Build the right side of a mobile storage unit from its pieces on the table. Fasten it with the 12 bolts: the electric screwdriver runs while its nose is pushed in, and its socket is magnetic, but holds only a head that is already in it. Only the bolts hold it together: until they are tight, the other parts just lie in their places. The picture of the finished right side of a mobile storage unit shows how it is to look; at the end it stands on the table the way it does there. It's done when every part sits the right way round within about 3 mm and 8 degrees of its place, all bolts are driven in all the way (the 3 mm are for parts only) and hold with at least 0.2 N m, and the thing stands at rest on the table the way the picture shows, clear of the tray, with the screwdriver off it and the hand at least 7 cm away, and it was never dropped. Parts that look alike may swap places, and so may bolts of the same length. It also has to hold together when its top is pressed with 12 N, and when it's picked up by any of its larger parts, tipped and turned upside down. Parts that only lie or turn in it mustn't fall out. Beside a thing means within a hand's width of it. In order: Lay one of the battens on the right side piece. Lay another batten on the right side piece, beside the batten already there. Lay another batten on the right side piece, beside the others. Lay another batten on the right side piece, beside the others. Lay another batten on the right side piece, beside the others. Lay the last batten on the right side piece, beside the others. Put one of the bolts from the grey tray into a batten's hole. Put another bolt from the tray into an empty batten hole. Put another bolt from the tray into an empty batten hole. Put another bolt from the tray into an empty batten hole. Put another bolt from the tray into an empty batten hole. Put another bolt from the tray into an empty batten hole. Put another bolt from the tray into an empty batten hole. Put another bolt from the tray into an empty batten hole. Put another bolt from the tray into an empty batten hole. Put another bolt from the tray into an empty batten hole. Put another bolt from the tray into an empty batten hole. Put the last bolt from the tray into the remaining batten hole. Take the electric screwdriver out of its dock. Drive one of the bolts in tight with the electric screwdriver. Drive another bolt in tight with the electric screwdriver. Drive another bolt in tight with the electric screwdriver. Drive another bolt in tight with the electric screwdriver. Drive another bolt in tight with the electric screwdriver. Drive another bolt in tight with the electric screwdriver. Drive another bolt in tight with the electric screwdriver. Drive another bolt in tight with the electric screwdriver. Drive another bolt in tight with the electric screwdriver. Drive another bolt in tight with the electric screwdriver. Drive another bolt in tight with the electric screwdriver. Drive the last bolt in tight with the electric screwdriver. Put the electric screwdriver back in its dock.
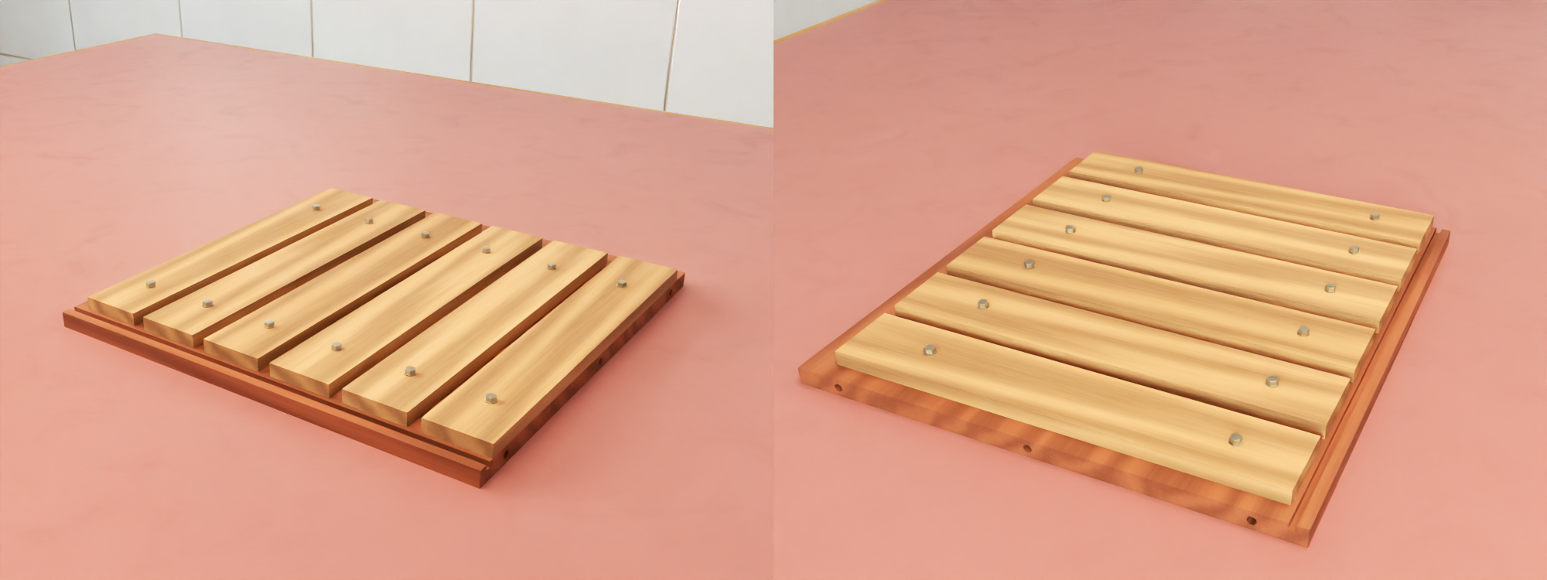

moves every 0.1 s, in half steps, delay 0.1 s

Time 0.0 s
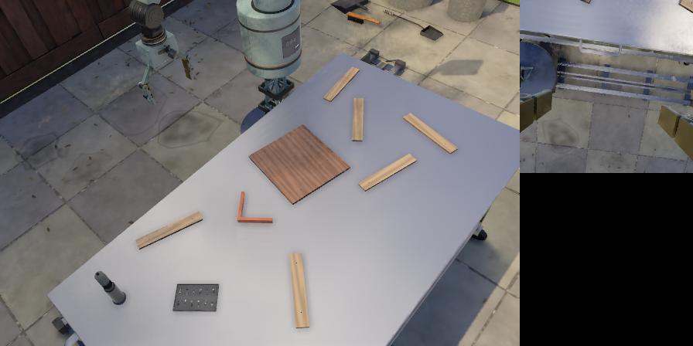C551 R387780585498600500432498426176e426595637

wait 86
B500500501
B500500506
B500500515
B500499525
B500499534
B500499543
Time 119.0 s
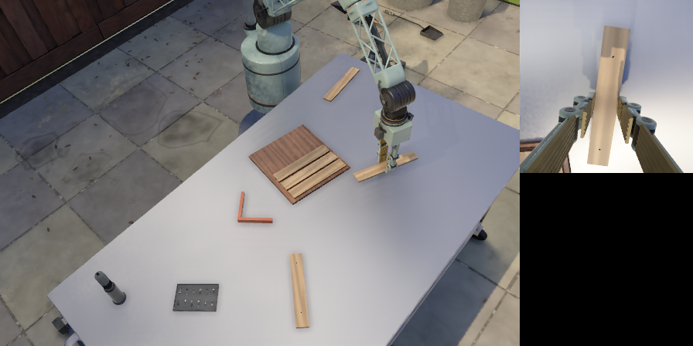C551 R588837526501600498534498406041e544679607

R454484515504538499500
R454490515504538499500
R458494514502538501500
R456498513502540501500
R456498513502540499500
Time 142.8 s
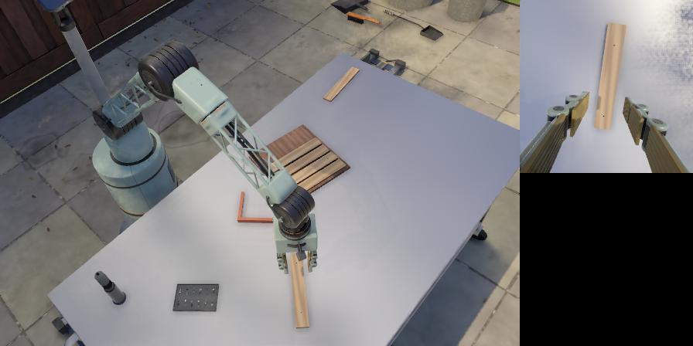C551 R497826412498600501400498495064e424673479

hold
hold
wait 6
R500512492
R498530478
R499552467
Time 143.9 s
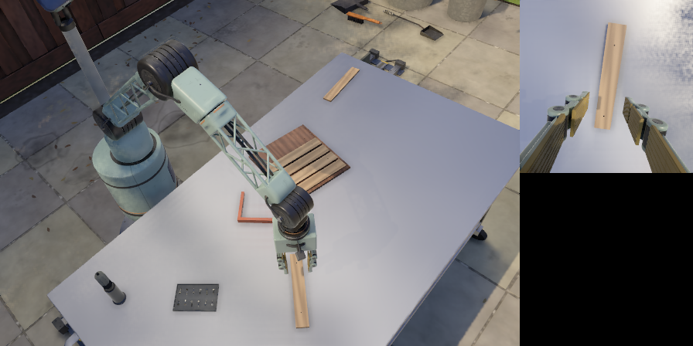C551 R497827412499600501400499495064e424673479

R500562465
R500564471
R501560481
R501548489
R503534495
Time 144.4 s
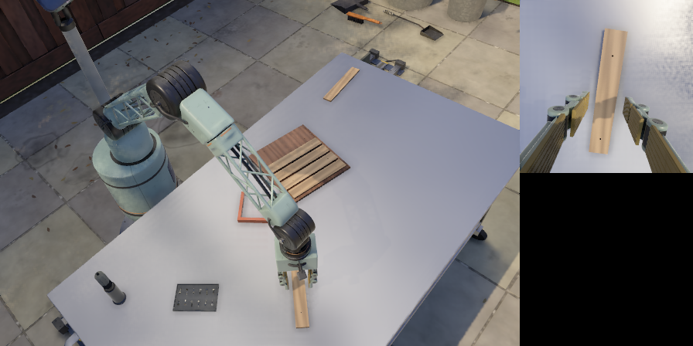C551 R497842405498600502400498495064e428683471

R501518498
hold
R500502500
hold
hold
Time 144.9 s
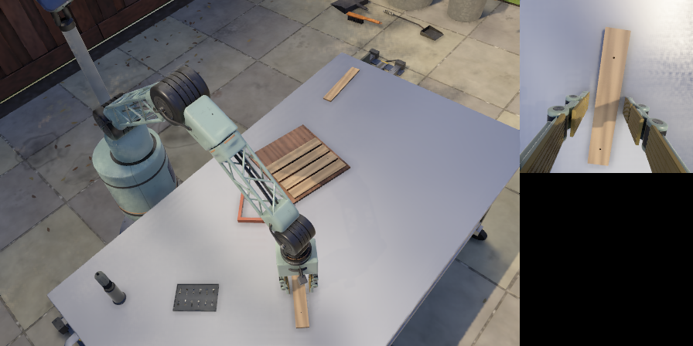C551 R497846404499600501400499495064e429686469

R500500500500500500461
hold
hold
hold
hold
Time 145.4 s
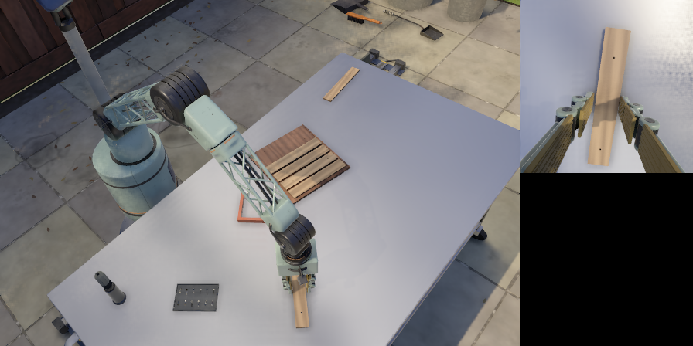C551 R497846404499600501400499495041e429686469

hold
R500502500
R500500500
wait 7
R500500500500500500539
hold
hold
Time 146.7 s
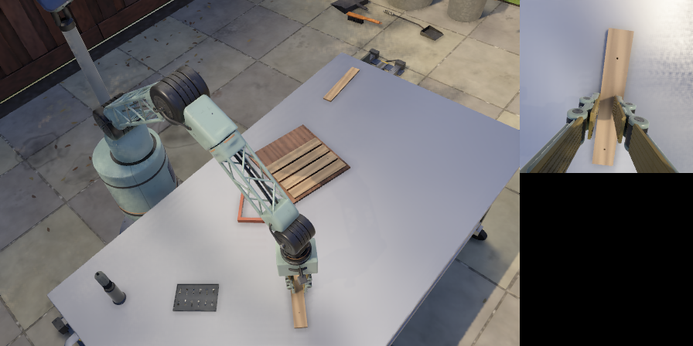C551 R497846404499600501400499495025e429686470

hold
hold
hold
R500492500
R501472502
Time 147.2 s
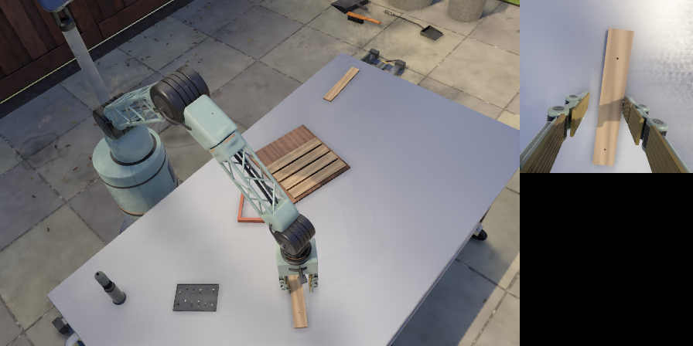C551 R497846404499600501400499495064e429686470

R501456502
R501450502
R499448504
R496440516
R494444531
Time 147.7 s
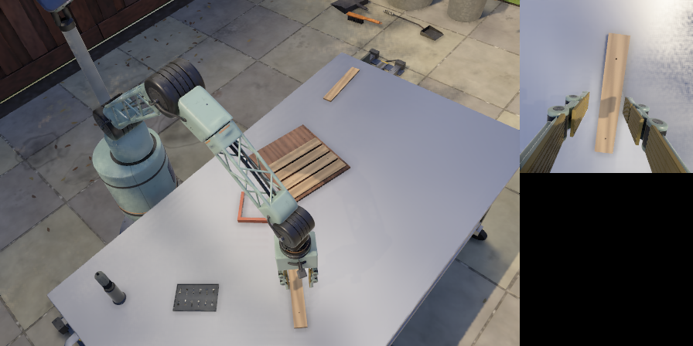C551 R497836404499600501400499495064e426680473

R497458540
R498478536501500502500
R499490519
hold
R500502500
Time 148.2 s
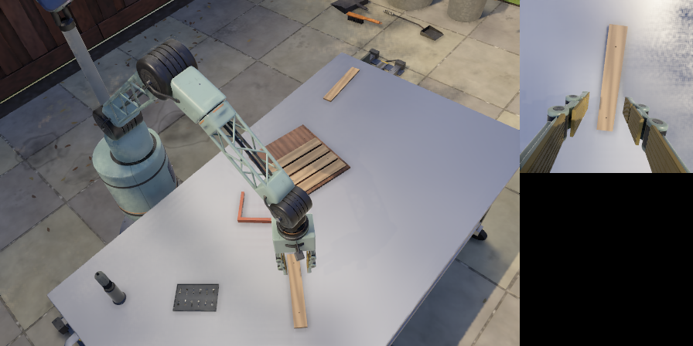C551 R496827412499600500400499495064e423672480

hold
hold
hold
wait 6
R498508494
R498524484
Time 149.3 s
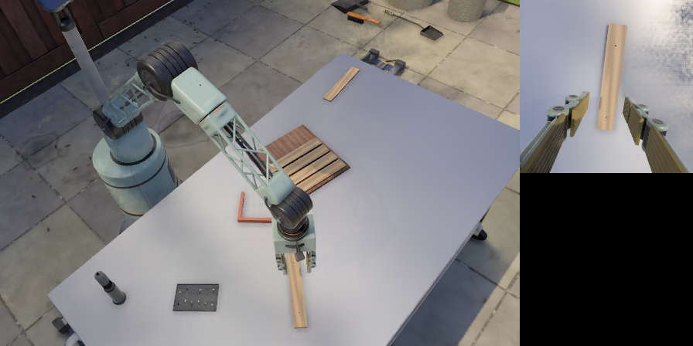C551 R496827412499600501400499495064e423673479

R494544473
R493560467500498500500
R493564469
R496562480
R500550492
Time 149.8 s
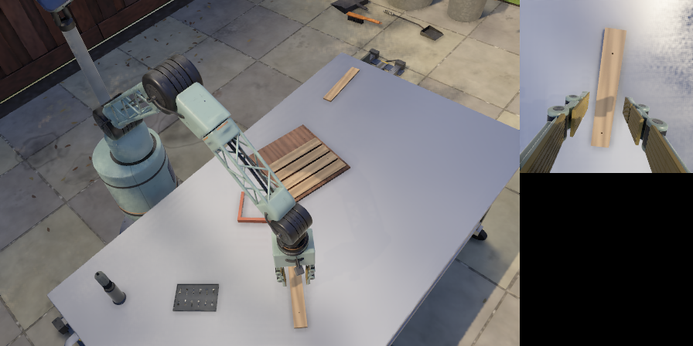C551 R495838406498600501400498494064e426680472

R501538496
R501524498
hold
hold
hold
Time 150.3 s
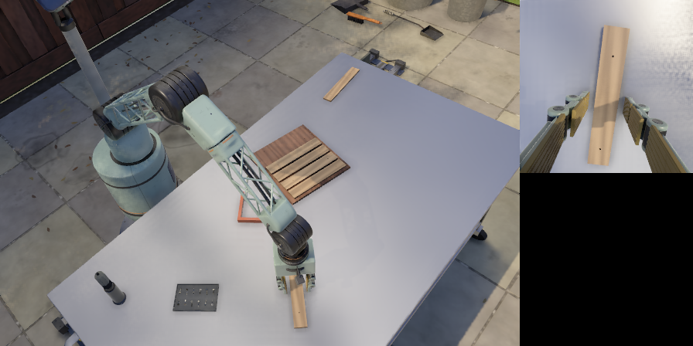C551 R495847404498600501400498494064e428685469

hold
hold
R500500500500500500461
hold
hold
hold
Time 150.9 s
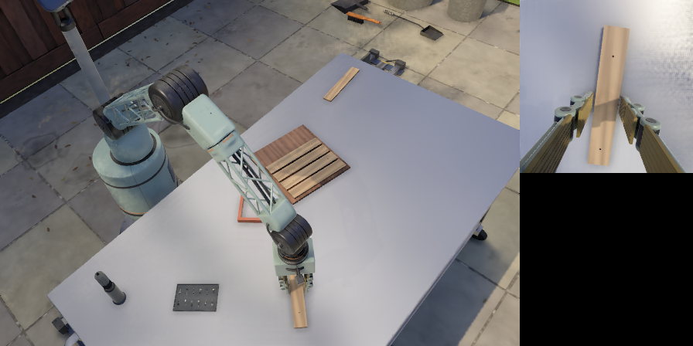C551 R495847404498600501400498494043e428685470

hold
hold
hold
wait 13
R501486502
R499462504500502500500
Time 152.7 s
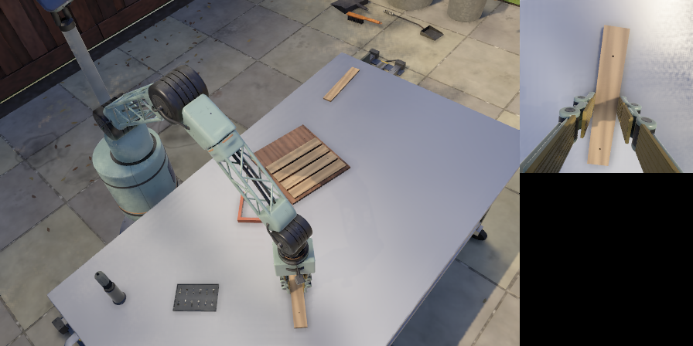C551 R495847404498600501400498494041e428685470

R498444523500506500500
R500442550500510500500
R500456579500514500500
R500470600500516500500
R496488609502518499500
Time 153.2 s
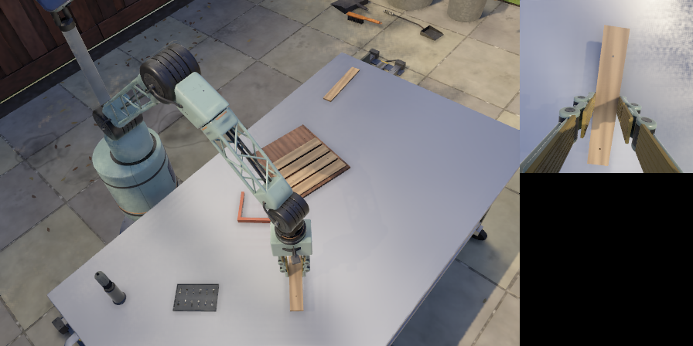C551 R495835416500600499400500502041e425674478

R495498612502518499500
R497502611502520499500
R501500614504520499500
R501500614504522501500
R497498611504522499500
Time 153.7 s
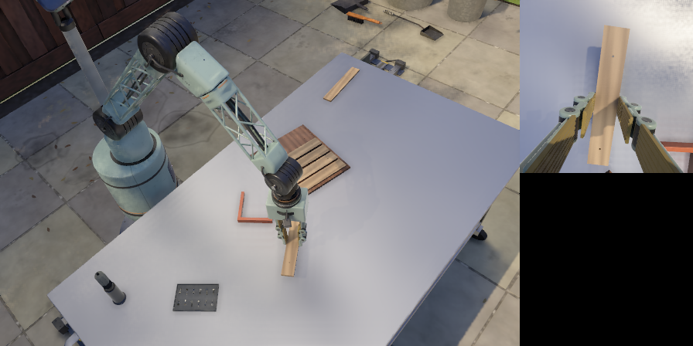C551 R494834445502600498402502520041e424663495

R493496608502522499500
R497494607502522499500
R502496610502522499500
R501500614504522499500
R500502615503522497500
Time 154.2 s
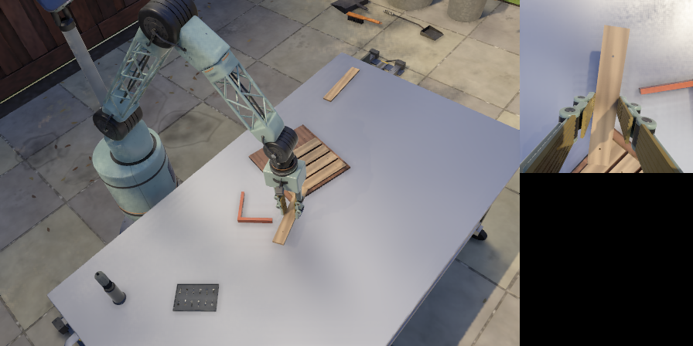C551 R493833473503600497408504539041e424655512

R499502613504522499500
R499500613502522499500
R500500615502524499500
R499500613502522499500
R501500612503522497500
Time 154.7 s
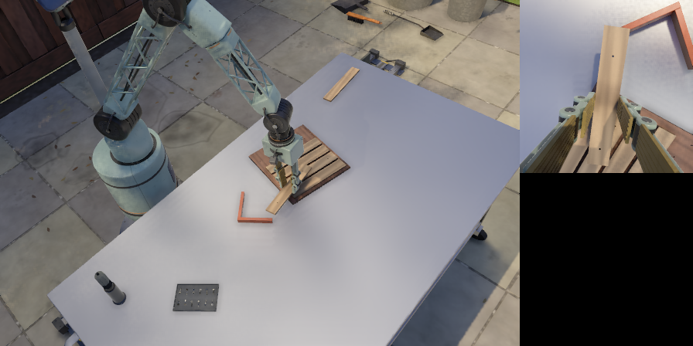C551 R493834503504600495419506558041e425651529

R503500612504520499500
R501498612504520499500
R499496613504520499500
R497496613503520497500
R497496611503518497500
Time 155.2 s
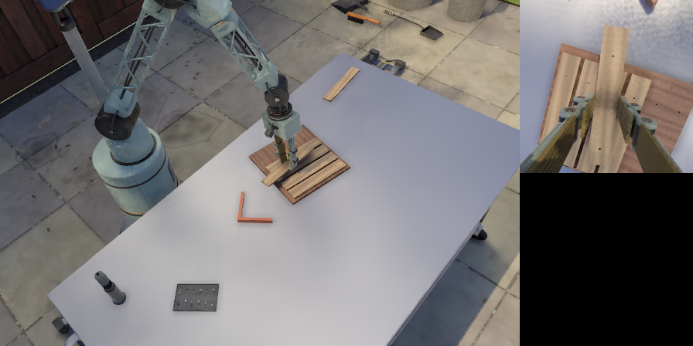C551 R492833532505600493431508572041e425648547

R495500607502516499500
R497506597502514501500
R499516584504512501500
R501526560504508499500
R501532539504504499500
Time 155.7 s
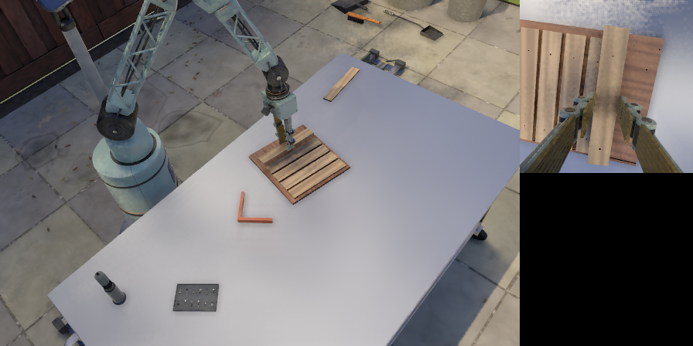C551 R491835557505600492442509581041e426648563

R503526518504502499500
hold
R500502500
hold
hold
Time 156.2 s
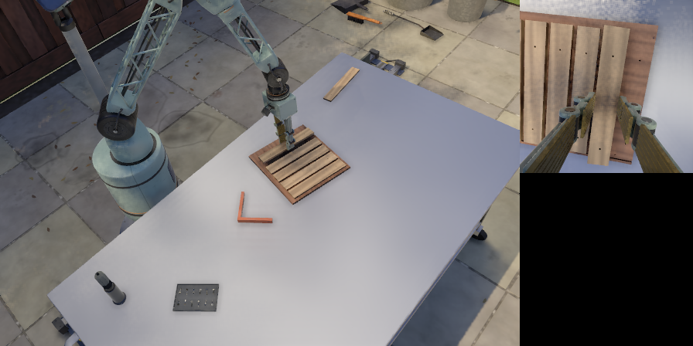C551 R491839560506600494443509582041e429650566

hold
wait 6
R500504500
R500512500
R500520500
R498522501
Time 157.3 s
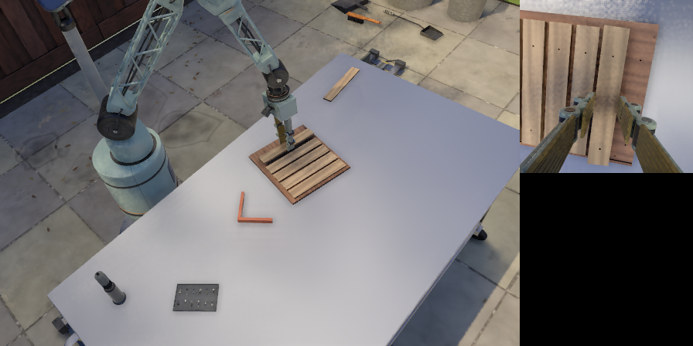C551 R491841560506600494443508582041e430651566

R498516499
hold
R500502500
hold
hold
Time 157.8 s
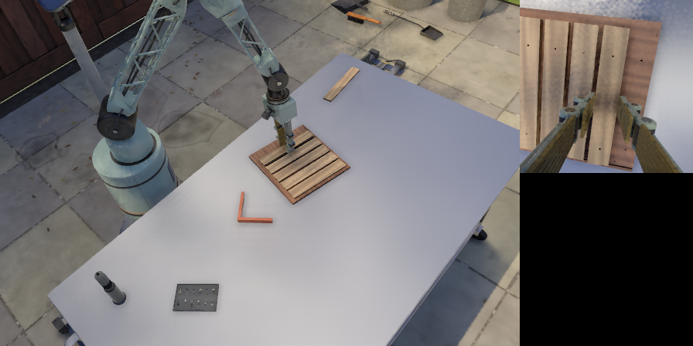C551 R491844560506600494443509582041e432653566

hold
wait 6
R500500500500500500514
R500500500500500500509
hold
hold
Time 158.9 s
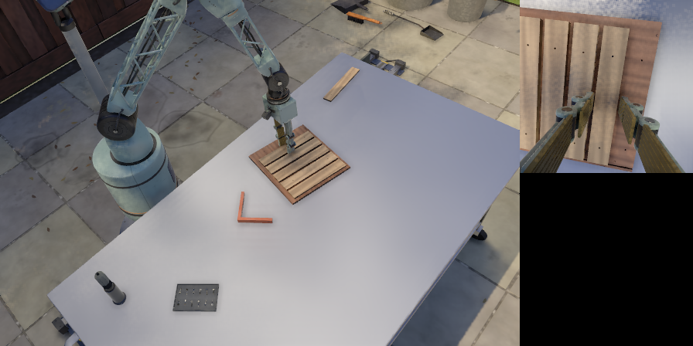C551 R491844560506600493443509582054e433653566

hold
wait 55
R500496500
R498484501
R499468502
R499456502
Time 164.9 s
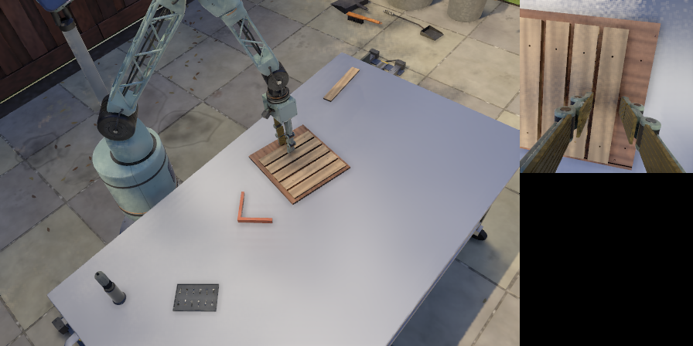C551 R491842560506600493443509582050e432652566

R501454502
R501470502
hold
hold
hold
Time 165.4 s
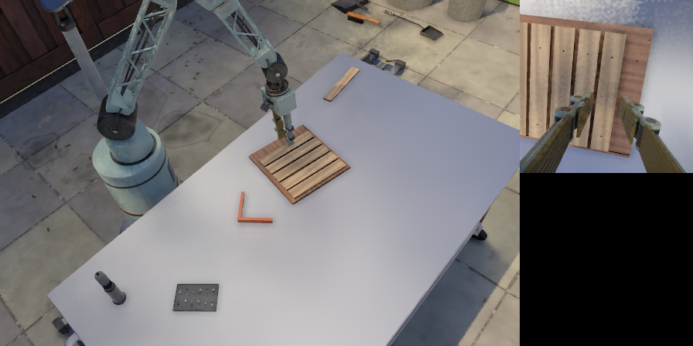C551 R491834561506600493443509582050e425647566

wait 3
B505502500
B512506500
B516508500
hold
hold
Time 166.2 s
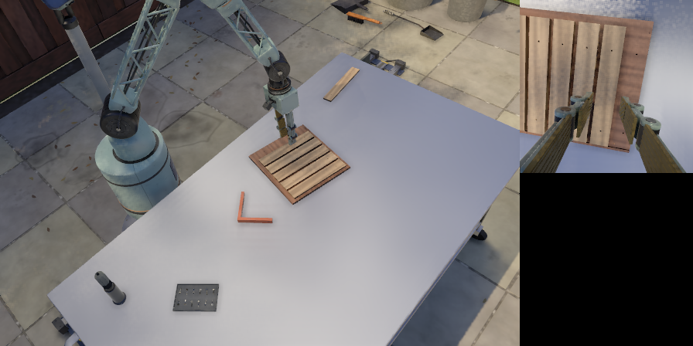C551 R494834564506600494443509582050e428647569

hold
hold
hold
hold
hold
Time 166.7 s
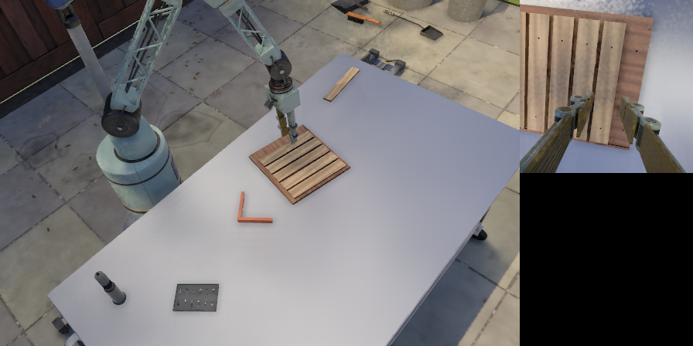C551 R495834564506600493443509582050e429647569

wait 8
R500500500500500500514
R502486501
R505464505
R517448522500498500500
R532450545501496502500
R546466568501494504500
R555484582503492503500
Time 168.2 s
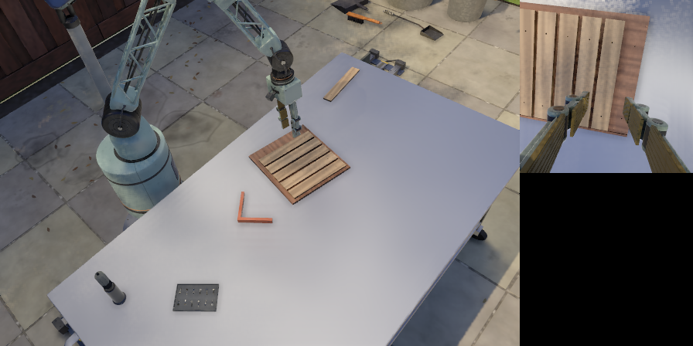C551 R498825569506600494442509581064e424644571

R559498589502492501500
R559500589502492501500
R559502589504492501500
R559504589504492501500
R559506589504490501500
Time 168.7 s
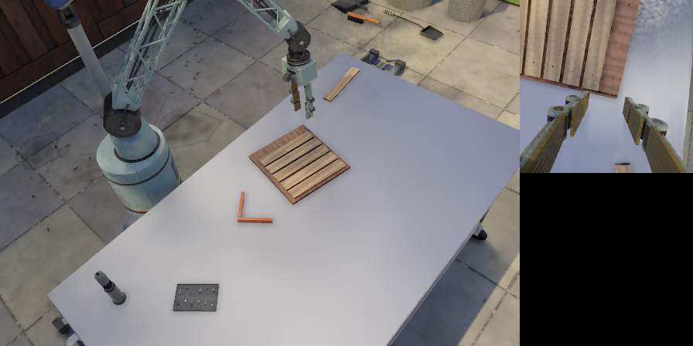C551 R513823590503600495436506577064e431651582

R560508587504490499500
R560510585506492498500
R560510587506492498500
R563510588506490500500
R563506590506490500500
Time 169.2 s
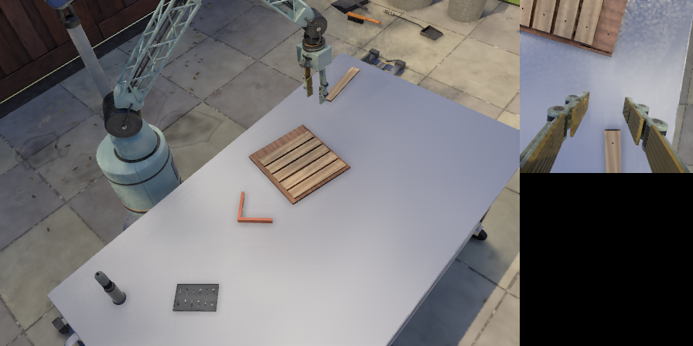C551 R529825613502600496431504572064e442661594

R565506590506490498500
R565504590504492499500
R565504588504492499500
R565508588504492499500
R562506586506492498500
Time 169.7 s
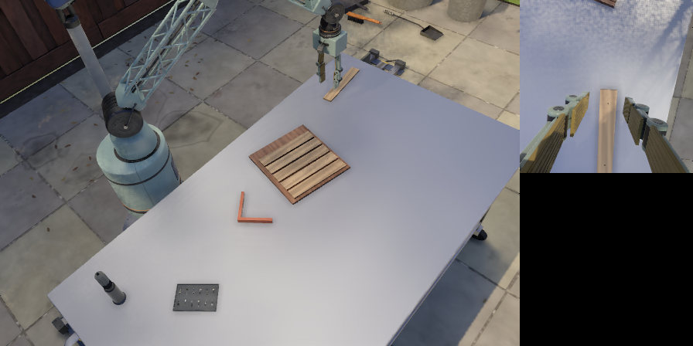C551 R545825636500600498425501566064e453675606

R564506586506492498500
R562504580506492498500
R558506573503494497500
R549506561503496497500
R541504555
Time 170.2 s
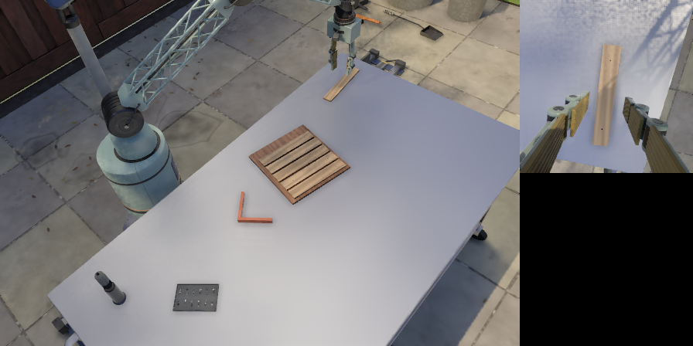C551 R561826656498600500421499561064e463693617

R527502536503498497500
R513502517
hold
hold
hold
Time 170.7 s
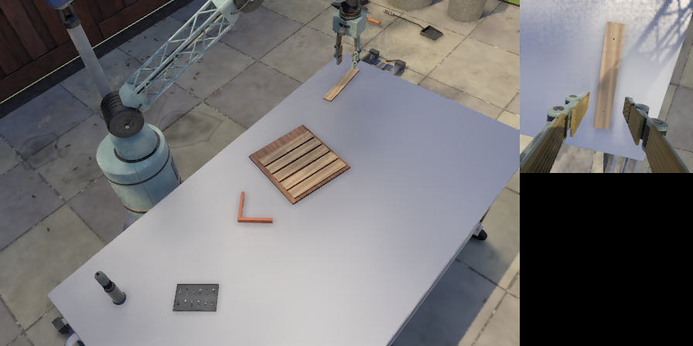C551 R567827664499600501420499560064e466701621

hold
hold
hold
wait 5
R497506497
R490522488
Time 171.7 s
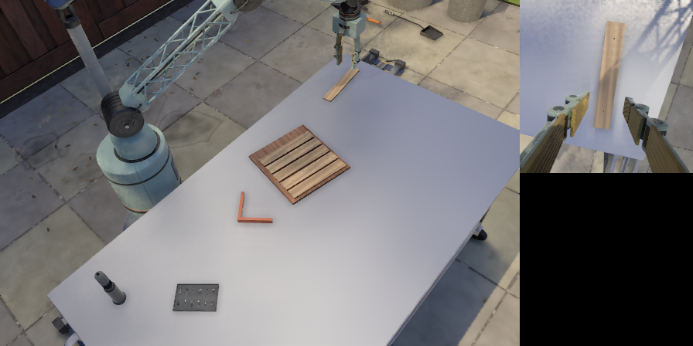C551 R567827664499600501420499560064e466700621

R483540478
R477558471
R478564473
R482562480
R488550489
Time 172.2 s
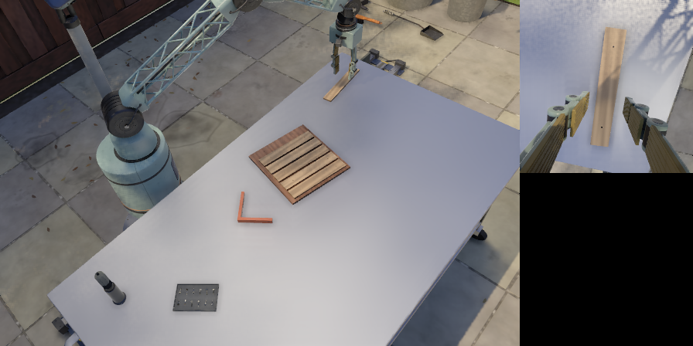C551 R563838659499600501420499560064e466699619

R495538495
R502526499
R502514499
hold
R500500500500500500461
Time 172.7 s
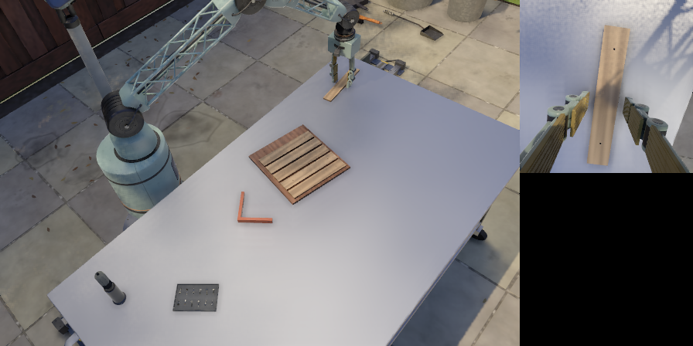C551 R562847658499600501420498560064e468702619

hold
hold
hold
hold
hold
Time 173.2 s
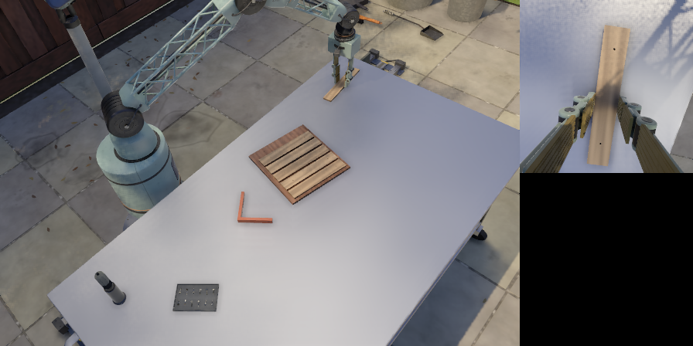C551 R562847658499600501420498560041e468702619

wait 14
R498496501
R498478499500496500500
R492456494500488500500
R482444480500476500500
R472450467499466502500
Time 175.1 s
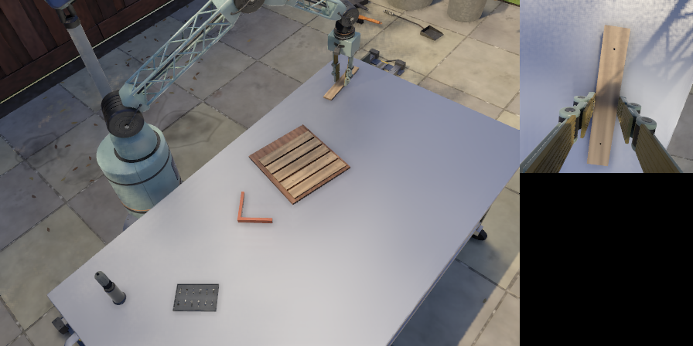C551 R561843657499600501418499557041e466699619

R463464459497462503500
R458478456497460505500
R456490454497460505500
R457496452497460505500
R460498453497462503500
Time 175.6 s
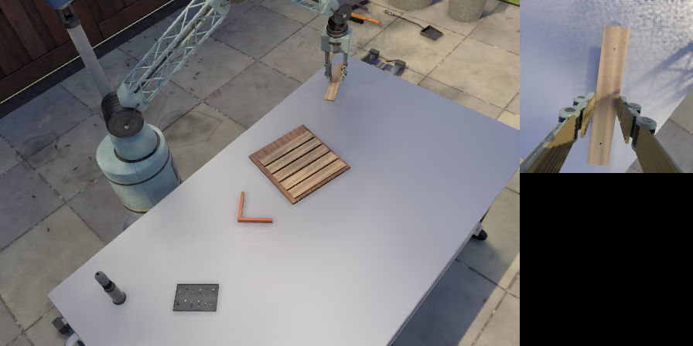C551 R552835647499600500403499526041e459686613

R460498455497462503500
R461498457497460503500
R461496457497460503500
R465494456497462503500
R467496457497462505500
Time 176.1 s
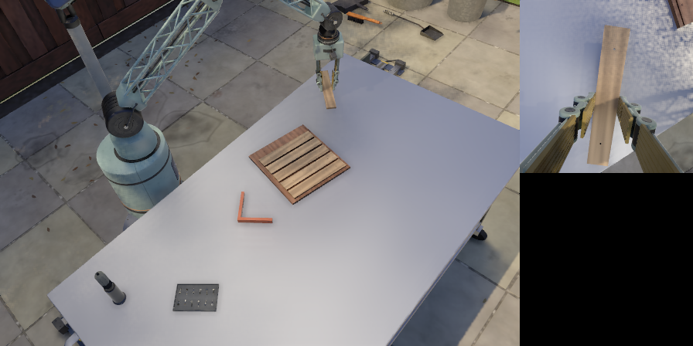C551 R543834636498600498401498490041e454677607

R468498459497460505500
R466498460497460503500
R464500460497462503500
R464500460497462503500
R464500460497462503500
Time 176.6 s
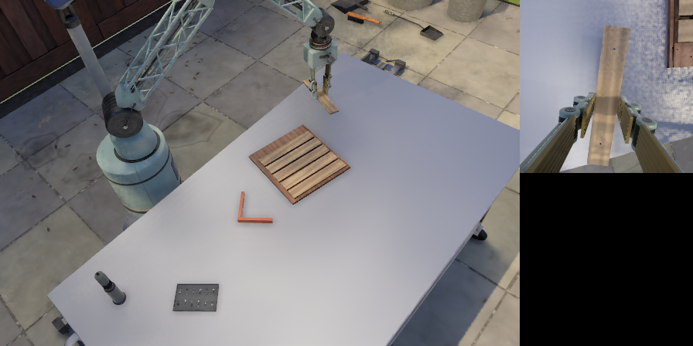C551 R535834626498600496410496456041e449670602

R464498462497462503500
R466496462497460503500
R466500460497460503500
R466500460497462503500
R466498460497462503500
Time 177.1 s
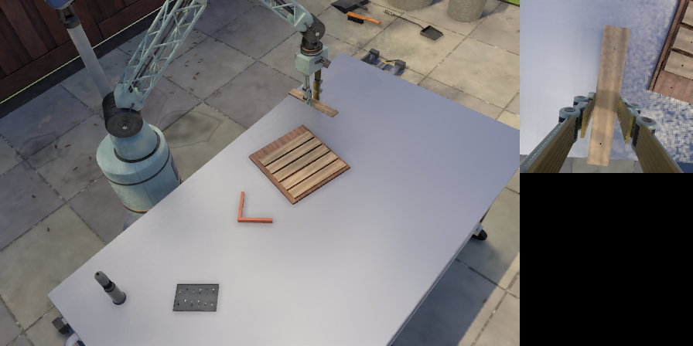C551 R526834616499600493432494427041e444664597

R466498460497460503500
R466500460497460503500
R466498462497462503500
R465500464497462503500
R464500462497462503500
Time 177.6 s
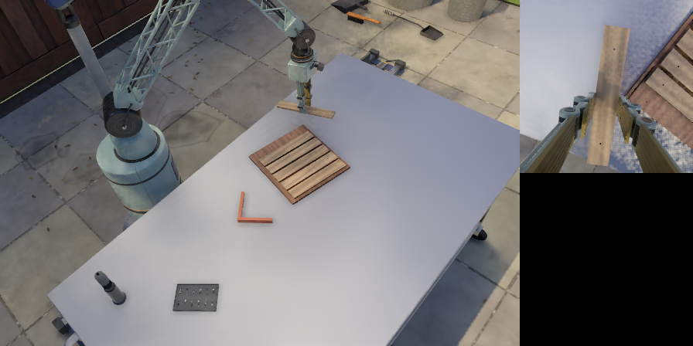C551 R517834607500600491462492408041e439658592

R463498459497462503500
R463498457497462503500
R460500455497460503500
R460498455497460503500
R460498455497462503500
